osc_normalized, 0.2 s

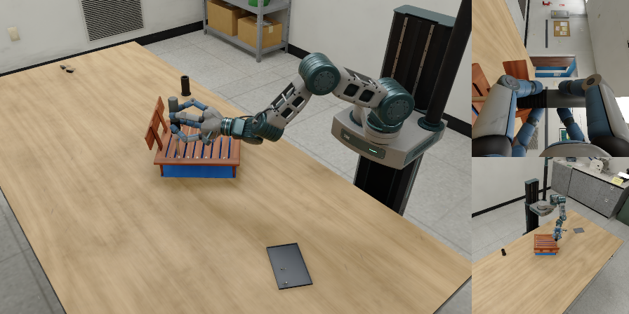R 652 -361 999, 55 -84 2, -60 -38 71, 42, tips 0 -31 156, 32 0 156, 0 30 156, -30 0 156. Base. Camera 1289 658 1746, -52 -60 -61, -75 66 0

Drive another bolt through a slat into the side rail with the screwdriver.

[0.022, 0.020, 0.065, 0.008, 0.041, 0.007, 0.67, 0.000, 0.000, 0.000, 0.000, 0.000, 0.000, 0.000, 0.000, 0.000, 0.000, 0.000, 0.000, 0.000, 0.000, 0.000]
